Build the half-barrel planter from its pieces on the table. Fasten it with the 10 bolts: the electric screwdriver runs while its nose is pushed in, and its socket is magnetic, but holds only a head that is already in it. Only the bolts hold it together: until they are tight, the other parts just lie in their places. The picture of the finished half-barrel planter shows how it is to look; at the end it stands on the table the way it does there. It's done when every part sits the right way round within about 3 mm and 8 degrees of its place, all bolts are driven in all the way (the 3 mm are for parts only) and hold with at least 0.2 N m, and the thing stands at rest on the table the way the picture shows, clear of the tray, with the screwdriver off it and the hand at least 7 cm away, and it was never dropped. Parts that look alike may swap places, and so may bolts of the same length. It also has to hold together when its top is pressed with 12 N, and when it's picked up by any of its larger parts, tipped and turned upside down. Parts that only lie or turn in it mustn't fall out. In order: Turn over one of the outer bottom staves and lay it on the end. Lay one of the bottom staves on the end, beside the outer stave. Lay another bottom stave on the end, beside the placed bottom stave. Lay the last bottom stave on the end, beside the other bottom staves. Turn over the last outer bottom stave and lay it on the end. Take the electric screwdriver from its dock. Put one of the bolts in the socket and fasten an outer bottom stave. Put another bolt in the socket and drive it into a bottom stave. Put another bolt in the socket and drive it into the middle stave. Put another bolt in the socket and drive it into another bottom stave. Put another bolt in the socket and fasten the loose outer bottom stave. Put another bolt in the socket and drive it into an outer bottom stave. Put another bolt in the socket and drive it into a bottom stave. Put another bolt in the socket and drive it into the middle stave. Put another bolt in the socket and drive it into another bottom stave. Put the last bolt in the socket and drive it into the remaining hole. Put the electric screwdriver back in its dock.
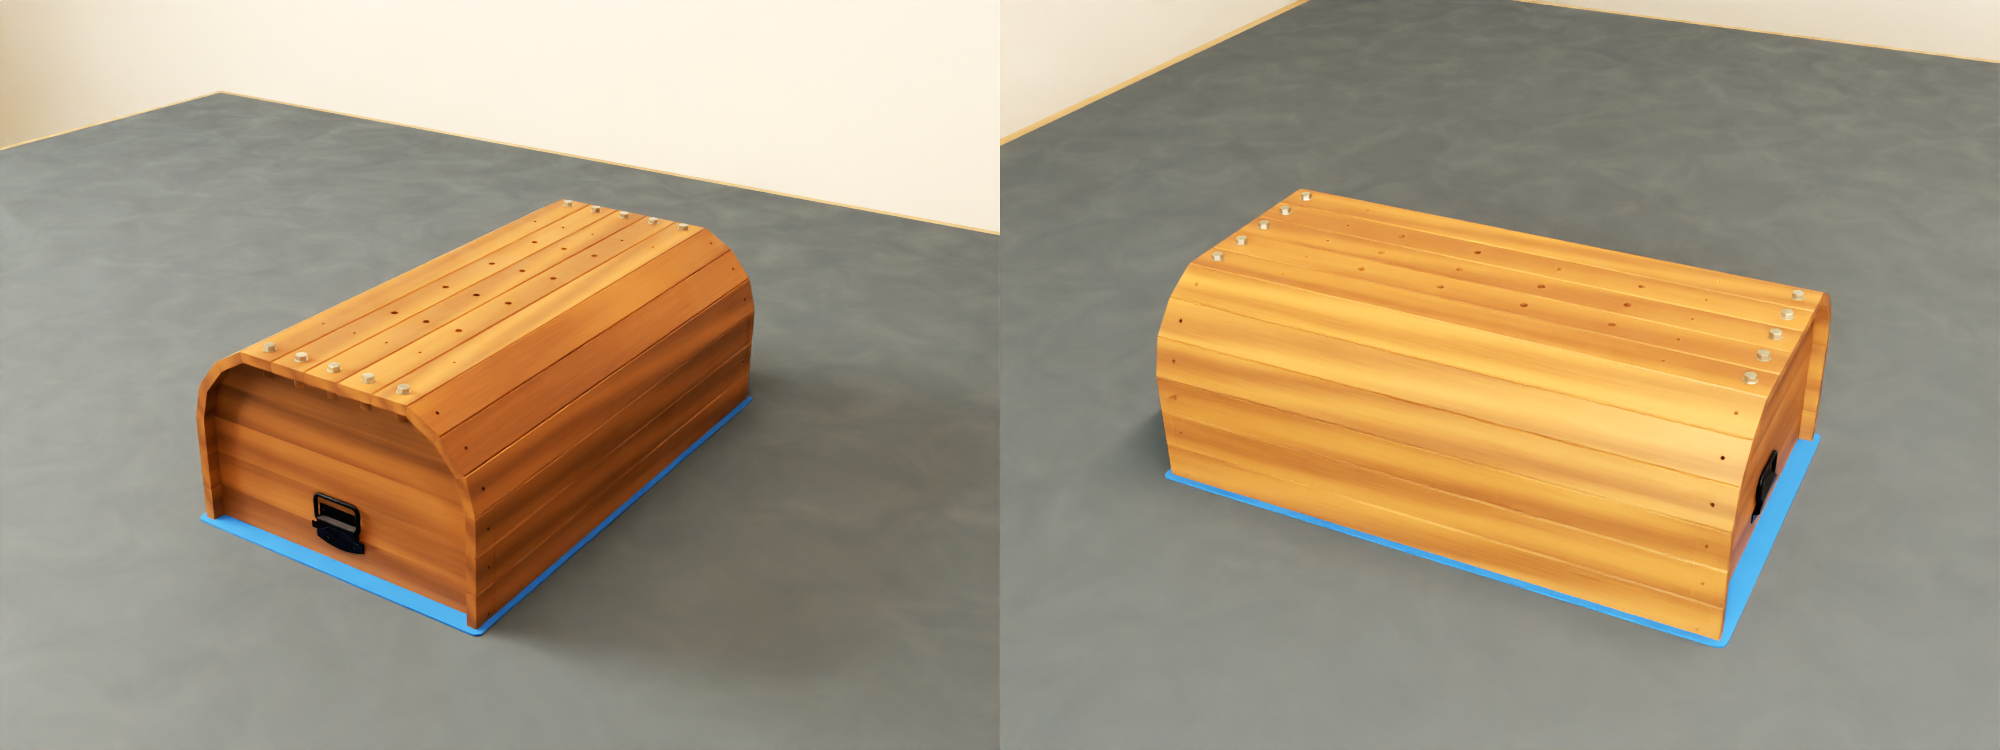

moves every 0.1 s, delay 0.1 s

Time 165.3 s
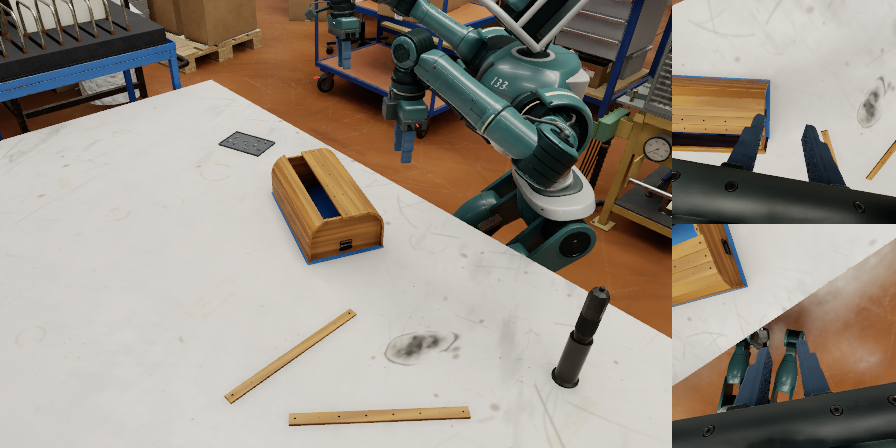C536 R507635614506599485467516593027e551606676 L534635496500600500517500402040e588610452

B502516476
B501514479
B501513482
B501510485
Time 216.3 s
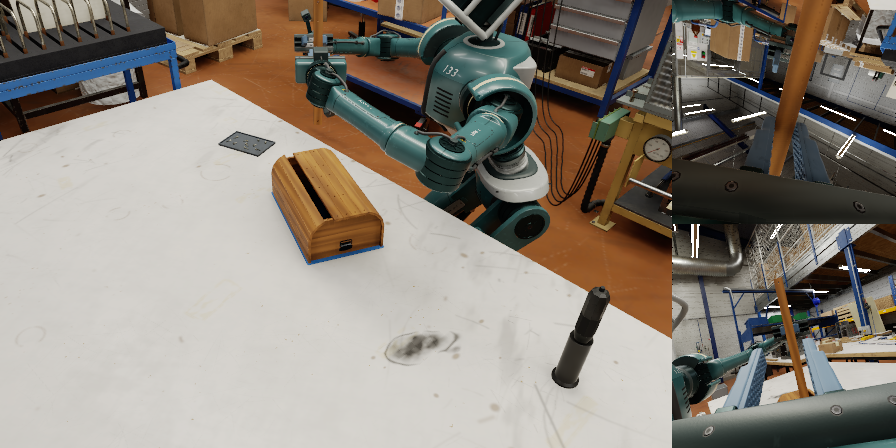C536 R486619623507460409400500492040e544655713 L490610572492502600400499492020e550624469

L498494524
L499497514
L499499506
L500500502
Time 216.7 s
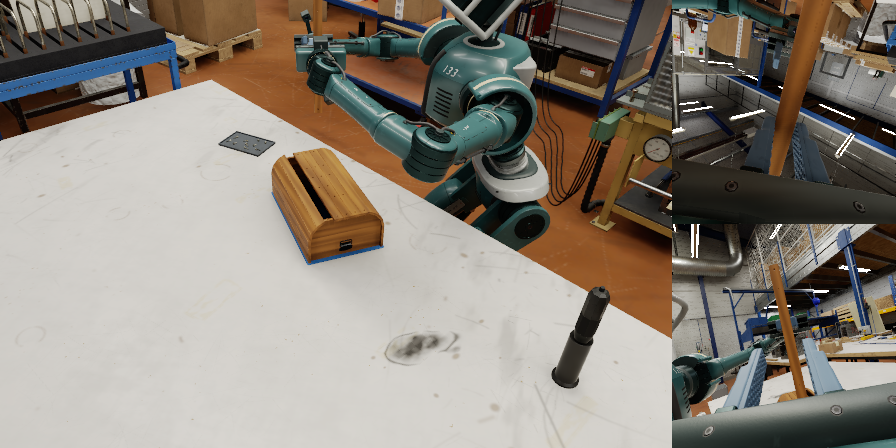C536 R486619623507460409400500492040e544655713 L489608583492501600400500492020e544622474

hold
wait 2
B500500503
B502501514
B505502531
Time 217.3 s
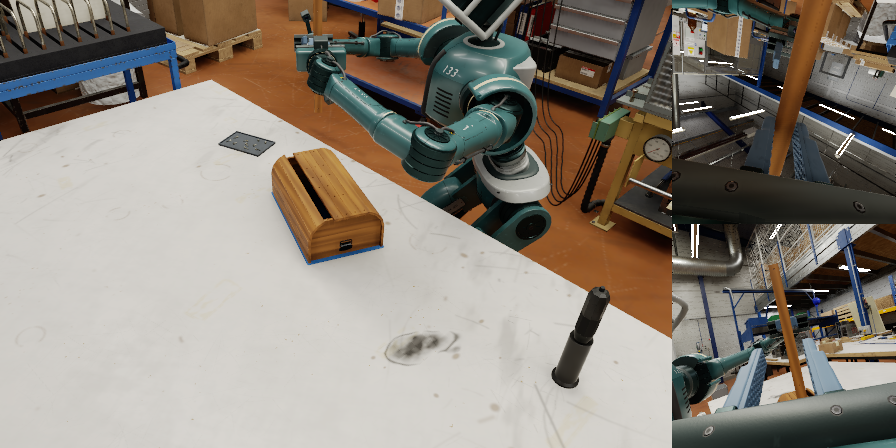C536 R486619622507460409400500492040e544655713 L489608583491501600400500491020e544622474

B507503547
B509504560
B510505568
B510505571
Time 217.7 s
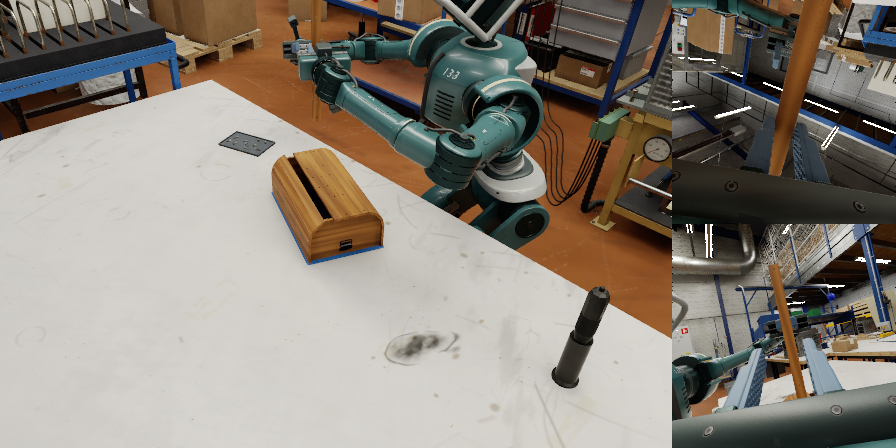C536 R481619607518460410402500480040e527655704 L489608568479501598402500479020e557622467

B510505569
B509505562
B508504551
B505502537
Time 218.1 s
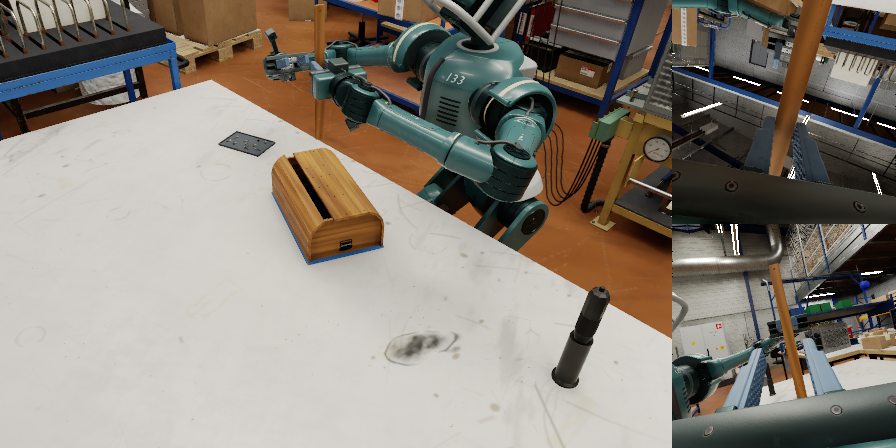C536 R477619583534460415407500463040e503655684 L492608547462500593407500462020e579622458

B502501520
hold
hold
hold
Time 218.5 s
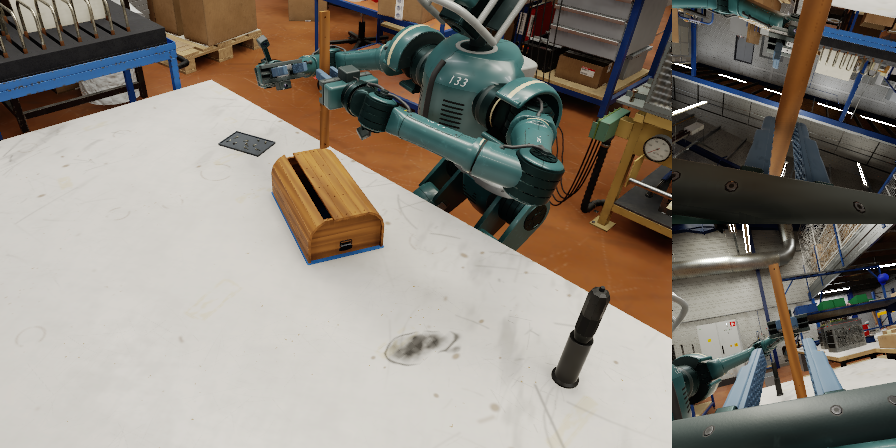C536 R477619571542460419411500454040e495655676 L495608536454500589411500454020e587622456

hold
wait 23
R501500498501500500500
R503499495502500501500
R507498488504500503497
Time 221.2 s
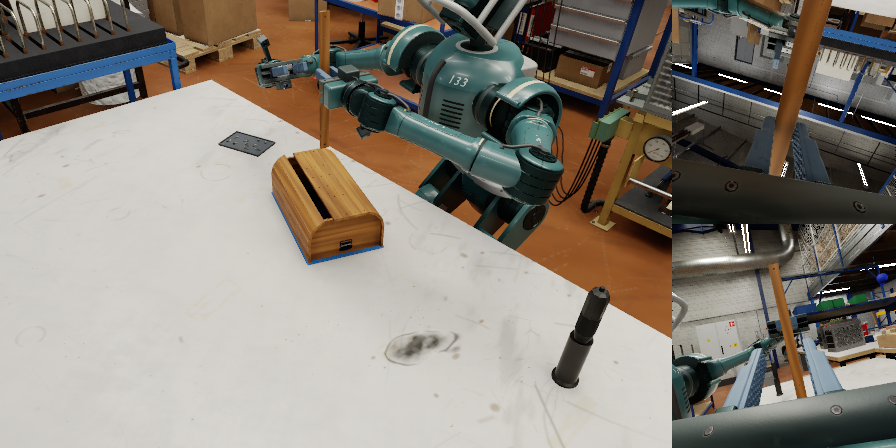C536 R477619571542460418411500455040e495655677 L495608536454501589411500454020e587622456

R512496479508501504496
R516495469511501505500
R519494463514501507497
R521494459515502508500
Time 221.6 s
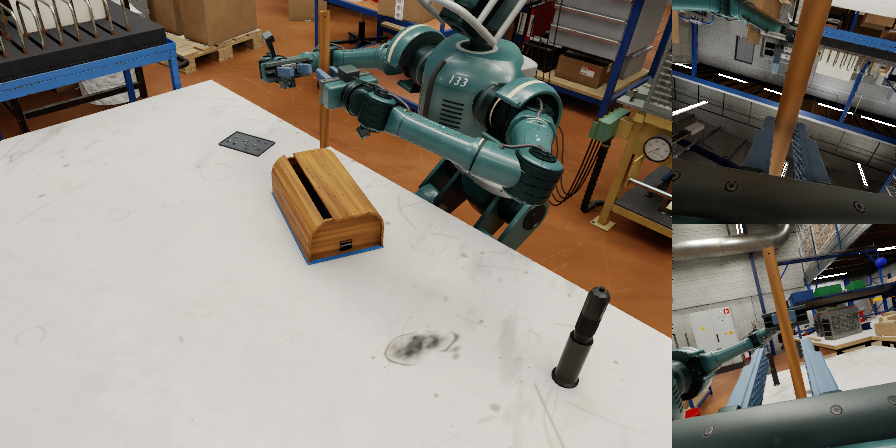C536 R481618563543471414411500455036e492652673 L495608536454501589411500454020e587622456

R521494457515502508497
R520496459513501507500
R517498466510501505500e487474478
R513499475506501503500
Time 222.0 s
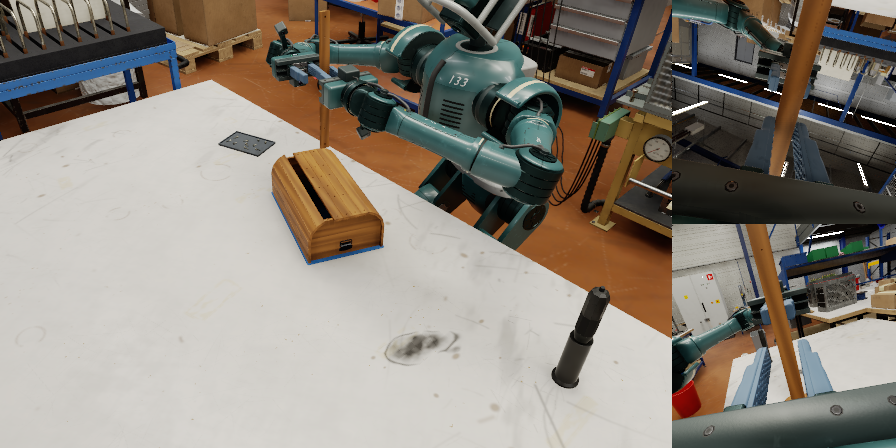C536 R490615545544494410410499456030e485642663 L495608536454500589411500454020e587622456

R510499483
R506500489
R503499494
hold
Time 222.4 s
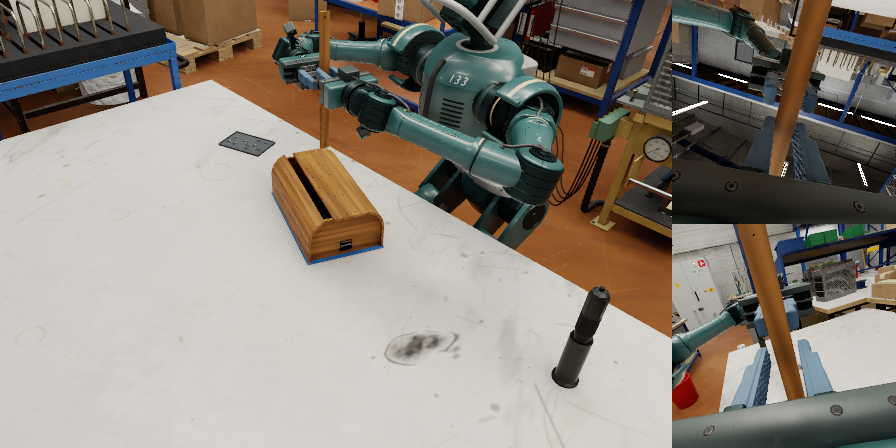C536 R494615537543500410410500457030e482637657 L495608536454500589411500454020e587622456

R501500499
hold
hold
hold
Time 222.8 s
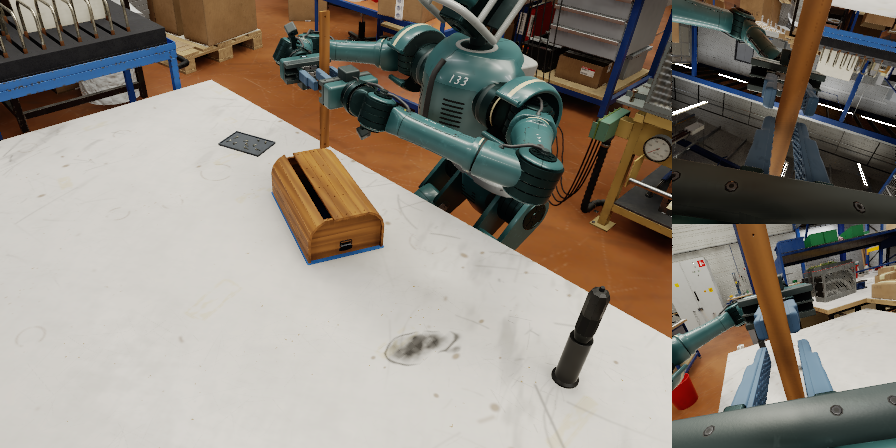C536 R495615536543499410410499457030e482637657 L495608536454500589411500454020e587622456

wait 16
R500499501500500500497
R500499501500500500509
R500500500500500500497
hold
hold
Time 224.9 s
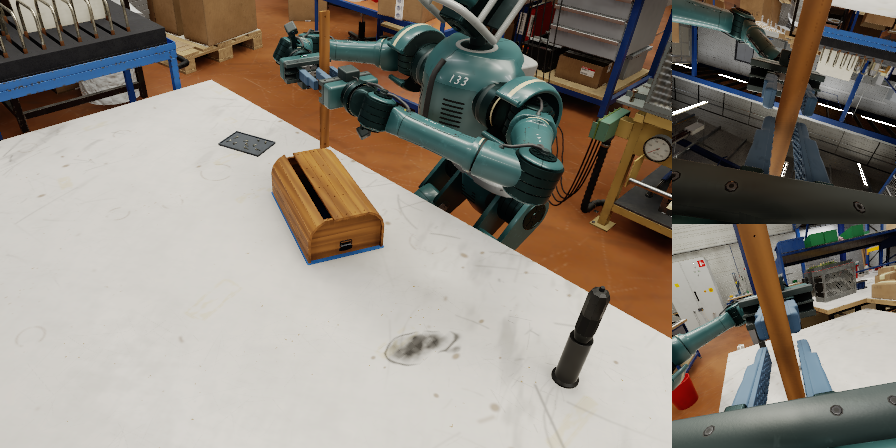C536 R495615536543499410410499457026e482637657 L495608536454501589411500454020e587622456

R500500500500500500497
hold
R500500500500500500497
hold
hold
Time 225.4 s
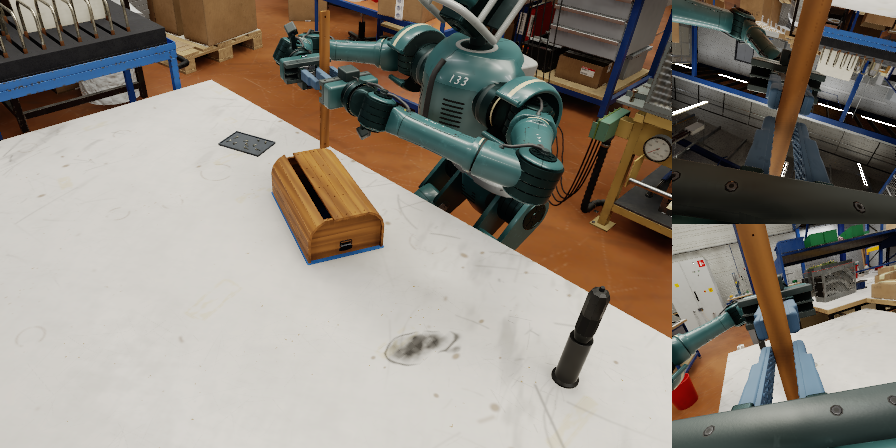C536 R495615536543499410410499457021e482637657 L495608536454501589411500454020e587622456

R500500500500500500496
R500500500500500500509
hold
hold
R500500500500500500509
R500500500500500500509
hold
R500500500500500500509
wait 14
L500500500500500500520
hold
hold
hold
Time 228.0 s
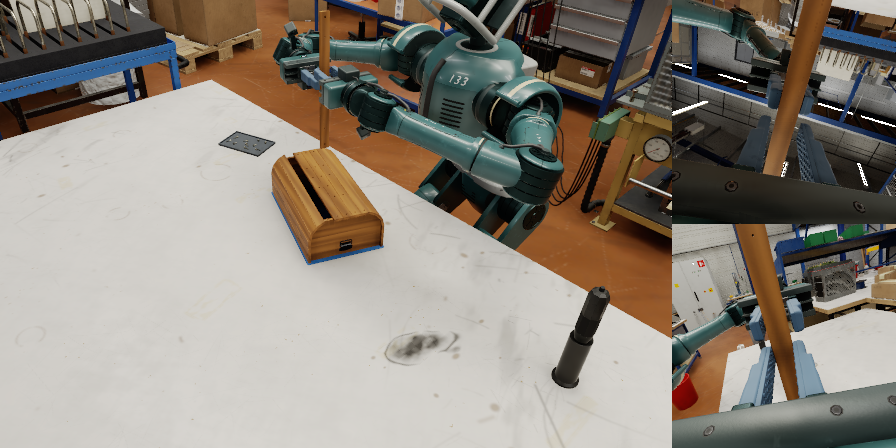C536 R495615536543499410410500457021e482637657 L495608536454501589411500454029e587622456

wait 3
L501500499
L502500497
R500499501 L505500491
L508500485
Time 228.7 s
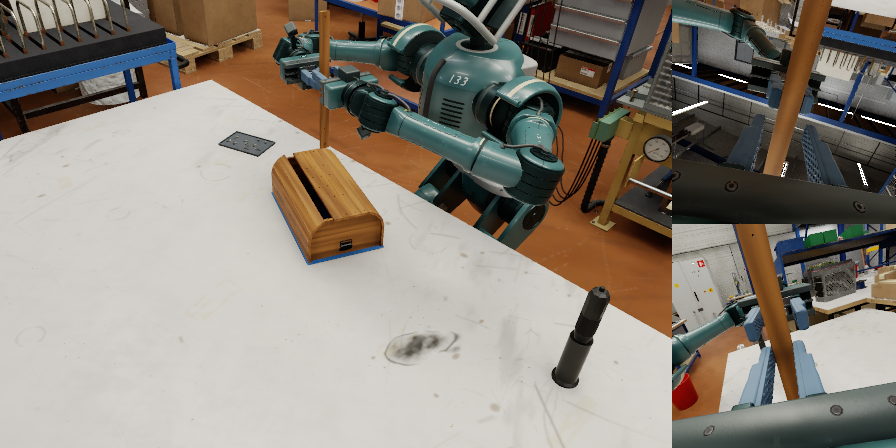C536 R495615536543499410410500457021e482637657 L495608535454501589411500454040e588622456

R499497502 L512500478
R497496503501500500500 L515501471
R494498502504500502500 L519502463
R492502500508500504500 L523502457
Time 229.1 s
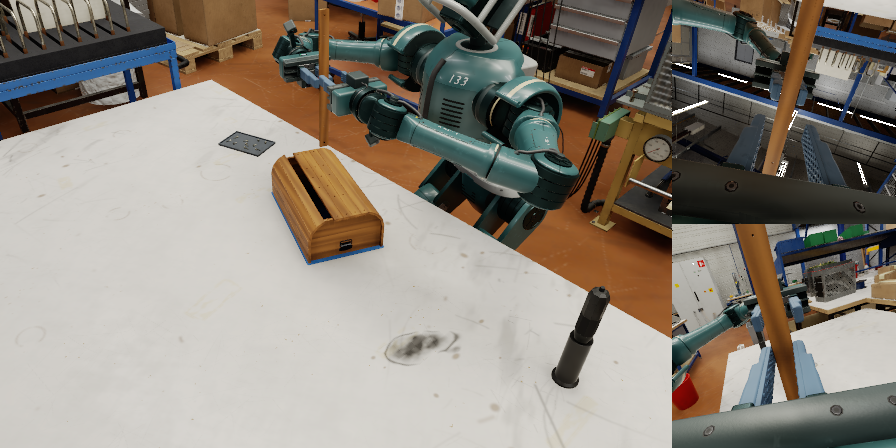C536 R494614537543500410410500457021e482636657 L499608528454500589411500454040e595624454

R491510496514500506500 L526501453
R491518492520500508500 L528500451
R492526489525501510500 L527498450
R494531489528501512500 L525496451
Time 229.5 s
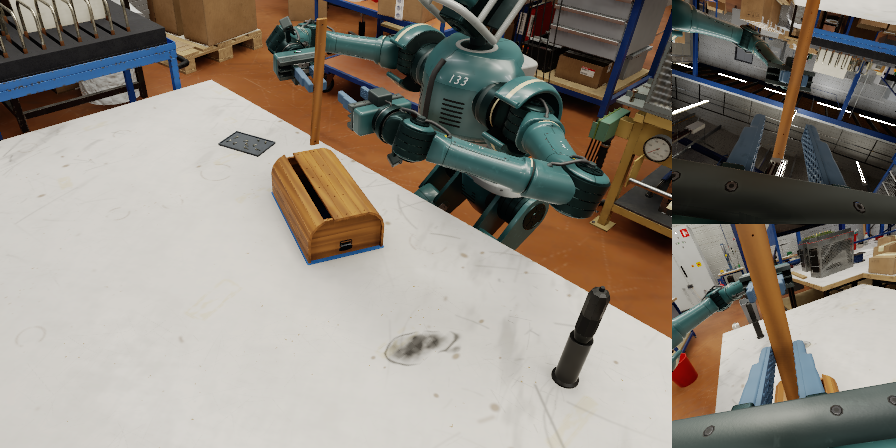C536 R491618536543520412410501457021e481628655 L510608507454501589411500454040e608627453

R495535490530501513500e502458471 L521497457
R495538491532501514500 L518499465e512501501
R495537492532502514500 L513499476
R495534494531502514500 L509499485
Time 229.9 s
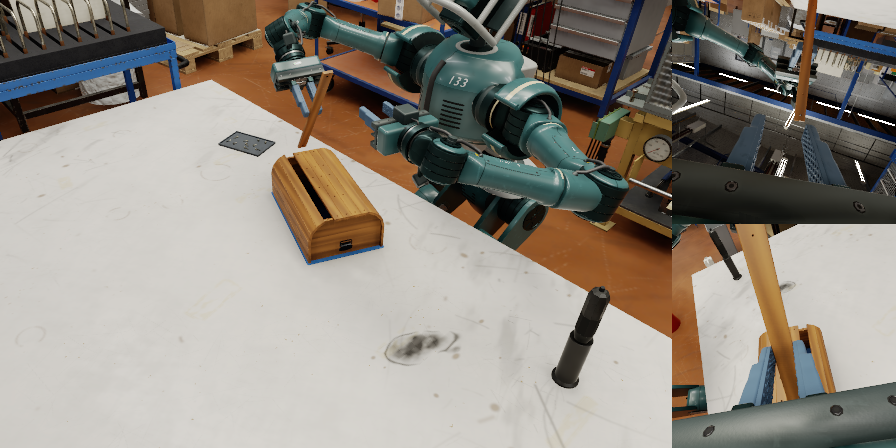C536 R489632531535562429409503458021e481611643 L519608489454501589411500454040e616628453

R495536496531502514500 L504501493
R495536497531502515500
R496537498530501514500
R496536499527501513500 L500500500
